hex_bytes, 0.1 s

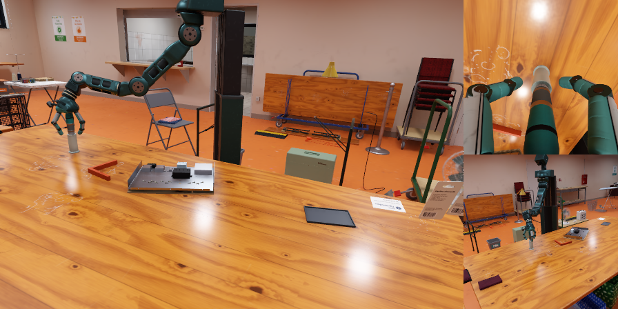R -743 388 1322, 0 100 -1, 63 0 77, 70, tips 0 -43 151, 38 22 151, -38 22 151. Base. Camera 494, 2 34 94, 100 -5 0

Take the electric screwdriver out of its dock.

80080080080080080091F8008297C67D37E77BF82B7E27BB800800800
